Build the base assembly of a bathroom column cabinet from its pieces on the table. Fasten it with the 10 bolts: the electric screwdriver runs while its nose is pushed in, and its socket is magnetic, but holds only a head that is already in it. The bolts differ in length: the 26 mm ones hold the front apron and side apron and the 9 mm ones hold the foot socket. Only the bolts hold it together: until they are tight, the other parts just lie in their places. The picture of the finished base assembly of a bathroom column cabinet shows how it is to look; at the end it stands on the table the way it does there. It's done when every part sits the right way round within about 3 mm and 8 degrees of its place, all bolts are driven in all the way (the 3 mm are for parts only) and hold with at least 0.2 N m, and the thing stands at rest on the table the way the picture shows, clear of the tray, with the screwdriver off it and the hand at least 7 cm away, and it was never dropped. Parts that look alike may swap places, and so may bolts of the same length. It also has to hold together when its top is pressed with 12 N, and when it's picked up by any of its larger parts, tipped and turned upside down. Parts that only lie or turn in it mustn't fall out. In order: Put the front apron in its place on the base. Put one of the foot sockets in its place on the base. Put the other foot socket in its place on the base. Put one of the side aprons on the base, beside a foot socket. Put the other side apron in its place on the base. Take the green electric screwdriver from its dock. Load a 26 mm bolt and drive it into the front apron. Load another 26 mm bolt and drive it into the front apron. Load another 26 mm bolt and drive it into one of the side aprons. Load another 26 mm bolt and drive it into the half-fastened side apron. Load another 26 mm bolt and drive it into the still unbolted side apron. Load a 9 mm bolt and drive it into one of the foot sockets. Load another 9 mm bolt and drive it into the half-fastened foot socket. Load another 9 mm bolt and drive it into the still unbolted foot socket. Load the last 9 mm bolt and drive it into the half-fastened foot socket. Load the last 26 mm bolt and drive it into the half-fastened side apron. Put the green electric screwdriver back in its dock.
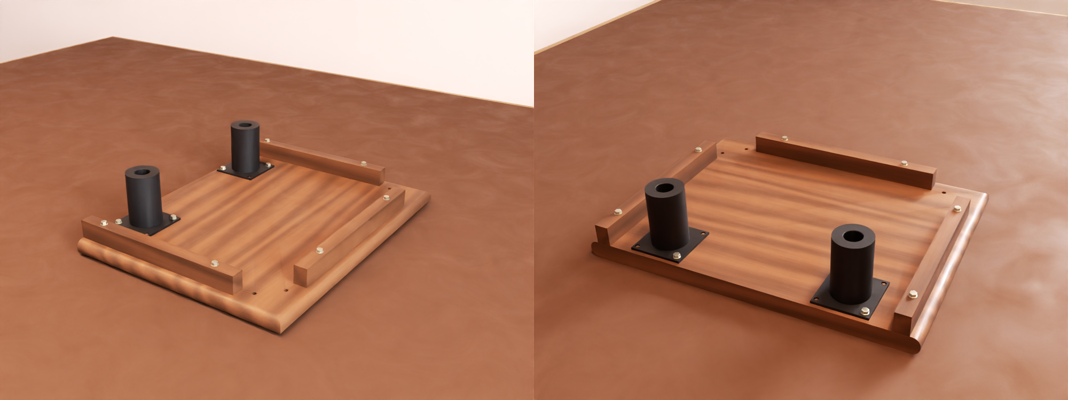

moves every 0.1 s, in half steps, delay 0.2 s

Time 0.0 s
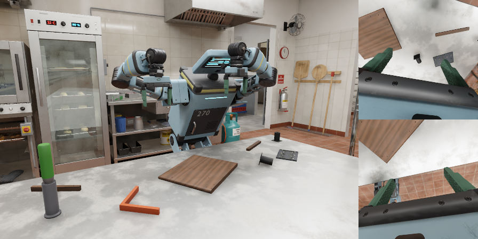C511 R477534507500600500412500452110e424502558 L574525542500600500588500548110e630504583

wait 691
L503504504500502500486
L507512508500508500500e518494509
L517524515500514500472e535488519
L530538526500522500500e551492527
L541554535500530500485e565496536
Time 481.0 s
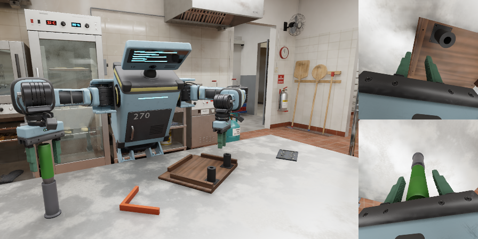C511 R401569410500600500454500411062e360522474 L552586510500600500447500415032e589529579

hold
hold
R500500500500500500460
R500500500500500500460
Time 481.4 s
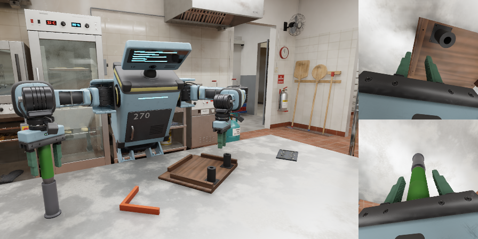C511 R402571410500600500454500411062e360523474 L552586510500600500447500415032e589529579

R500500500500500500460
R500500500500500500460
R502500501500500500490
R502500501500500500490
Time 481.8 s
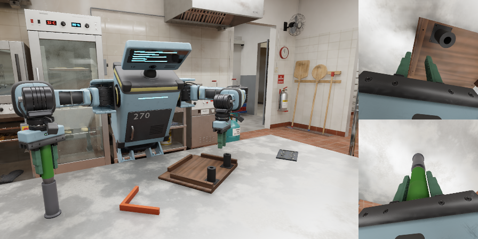C511 R402571410500600500454500411034e360523474 L552586510500600500447500415032e589529579

R502500501500500500490
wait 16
R500496500
R501492498
R501482498
R499470497e503484499
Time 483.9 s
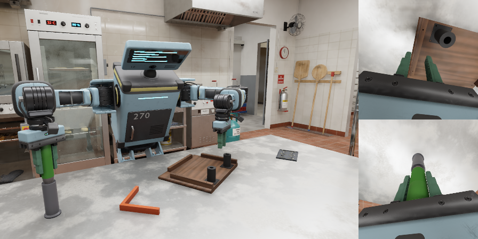C511 R402571410499600500454500411034e360523474 L552586510500600500447500415032e589529579

R498458499
R499448502
R501438503
R501432503
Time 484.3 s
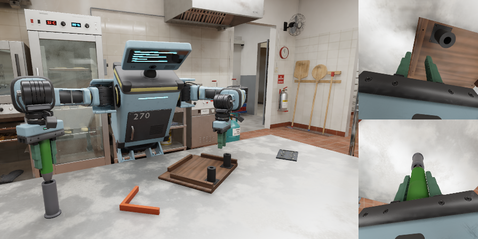C511 R402565409500600500454500411034e361520474 L552586510500600500447500415032e589529579

R502426501
R500426500
R500432500e517466497
R501442498
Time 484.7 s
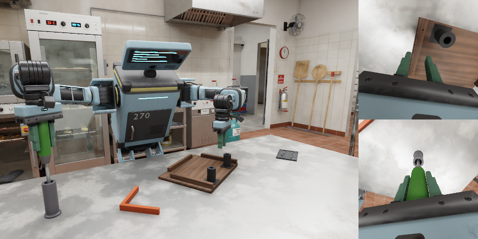C511 R402551410500600500454500411034e363516473 L552586510500600500447500415032e589529579

R500456500
R499470502 L500500500
R500482500
hold
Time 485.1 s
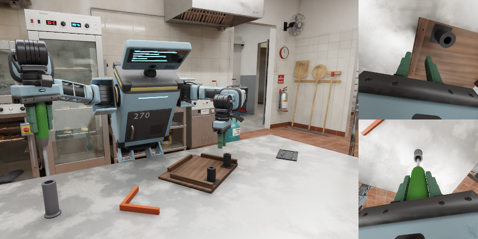C511 R402539410500600500454500411034e366510473 L552586510500600500447500415032e589529579

hold
hold
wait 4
B500502500
B500506500
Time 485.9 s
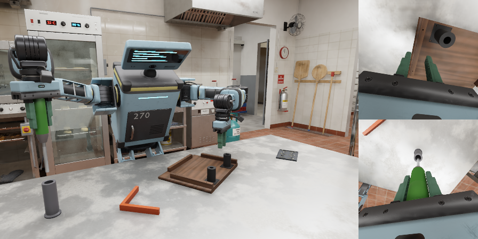C511 R402537409500600500454500411034e367509473 L552586510500600500447500415032e589529579

B500511500
B500517500
B500521500
B500525500
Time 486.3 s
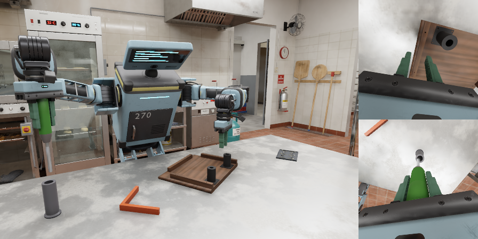C511 R404537411500600500454500411034e369509474 L555586512500600500447500415032e591529580

B500529500
B500532500
B500534500
B500535500
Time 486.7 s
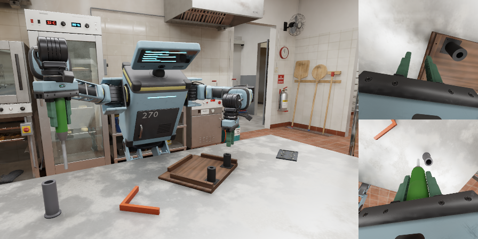C511 R415537416500600500454500411034e379509479 L565586517500600500447500415032e600529585

B500536499
B500536499
B500536500
B500535500
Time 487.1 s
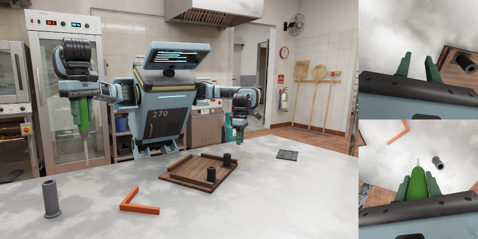C511 R428537424500600500454500411034e392509486 L579586524500600500447500415032e614529592

B500532500
B500529500
B500526500
B500523500
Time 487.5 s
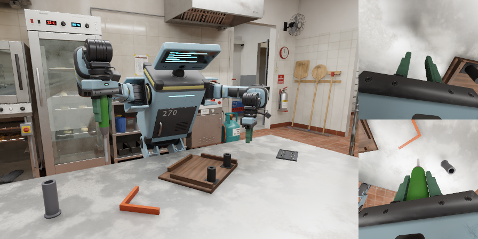C511 R442537431500600500454500411034e405509493 L592586531500600500447500415032e627529599

B500518500
B500513500
B500508500
hold
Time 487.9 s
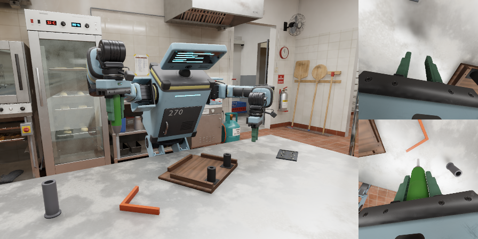C511 R450537435500600500454500411034e414509498 L601586536500600500447500415032e636529604

hold
hold
hold
hold
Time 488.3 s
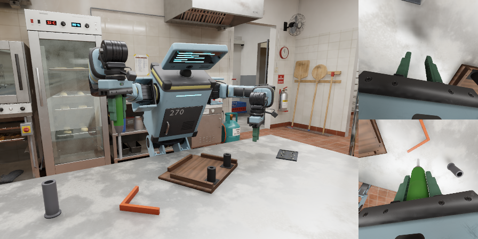C511 R451537436500600500454500411034e416509499 L601586536500600500447500415032e638529605

hold
hold
hold
hold
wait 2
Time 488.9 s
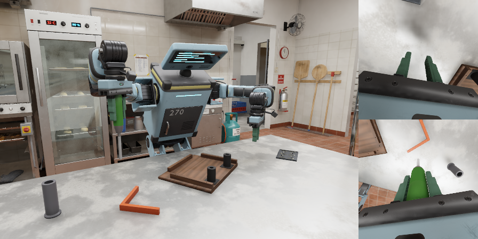C511 R451537436500600500454500411034e416509499 L601586536500600500447500415032e638529605

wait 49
L500500500500500500495
R508498506501500498500 L508500497
R518500513504500497500 L517502493500500500495
R536502522508500497500 L533504487
R556504532512500495500 L547506481500498500495
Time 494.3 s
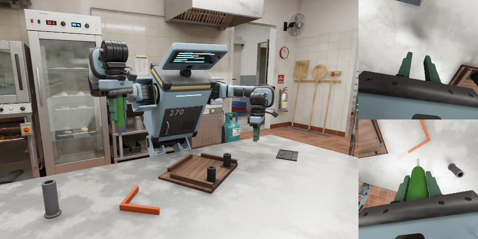C511 R452537437501600501454501411034e416509499 L602586536500600500447500415022e638529605

R575506543513500491500e513496495 L564508473
R584506552514500489500 L578510469500500500496
R588506556517500488500e519498494 L584512470
R590510557519500489500 L584514470500498500497
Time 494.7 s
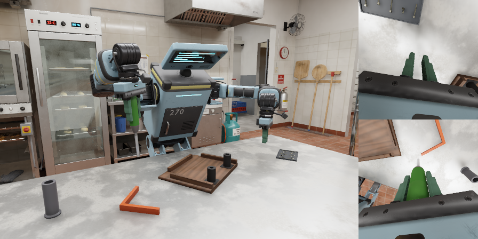C511 R465538444506599509454511412034e418509498 L614587531500600500448500415013e638529605

R593510556519500489500 L582512469
R594510555519500489500 L581510471
R592508554518500486500e534506490 L570512474499498497500
R592508554518500486500 L555518478e490504475
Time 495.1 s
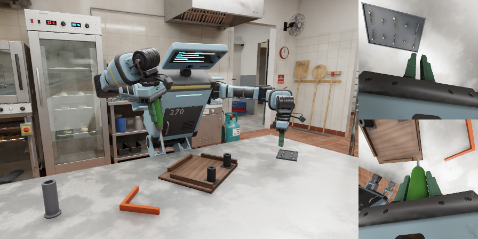C511 R485541457513597522456526414034e423511496 L632590524499600500449500414010e636531602

R593506552517500488500 L534524485
R597502552517500488500 L519522489
R594510555519500489500 L507532499
R594506555517500488500 L504518497
